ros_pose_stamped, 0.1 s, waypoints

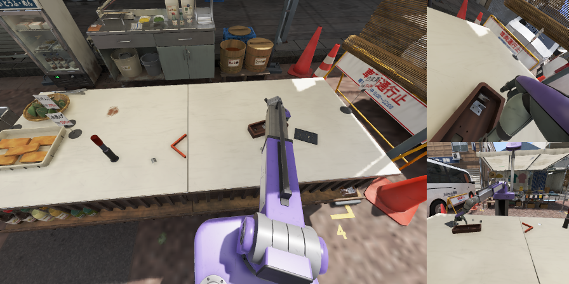R 766 -347 832, 2 -2 -100, 28 -96 2, 66, tips 15 -11 122, 16 103 118, 6 37 87, -8 31 78, -18 32 71. Base. Head -5 54. Camera 29 164 1653, 58 -5 -81, -9 -100 0
pose: {position: {x: 0.7657, y: -0.3467, z: 0.8318}, orientation: {x: 0.990, y: 0.141, z: 0.006, w: 0.010}}
gripper: {position: 0.0656}
thumb: {thumb_x: 0.0148, thumb_y: -0.0105, thumb_z: 0.1223}
index: {index_x: 0.0157, index_y: 0.1035, index_z: 0.1185}
middle: {middle_x: 0.0062, middle_y: 0.0367, middle_z: 0.0871}
ring: {ring_x: -0.0083, ring_y: 0.0308, ring_z: 0.0781}
little: {little_x: -0.0178, little_y: 0.0324, little_z: 0.0709}
base: {forward: 0.0000, left: 0.0000, turn_left: 0.000}
head: {pan: -0.088, tilt: 0.942}

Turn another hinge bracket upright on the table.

pose: {position: {x: 0.7650, y: -0.3467, z: 0.8327}, orientation: {x: 0.989, y: 0.145, z: 0.006, w: 0.014}}
gripper: {position: 0.0647}
thumb: {thumb_x: 0.0149, thumb_y: -0.0104, thumb_z: 0.1223}
index: {index_x: 0.0159, index_y: 0.1036, index_z: 0.1182}
middle: {middle_x: 0.0062, middle_y: 0.0367, middle_z: 0.0870}
ring: {ring_x: -0.0083, ring_y: 0.0308, ring_z: 0.0772}
little: {little_x: -0.0176, little_y: 0.0328, little_z: 0.0702}
base: {forward: 0.0002, left: 0.0005, turn_left: 0.000}
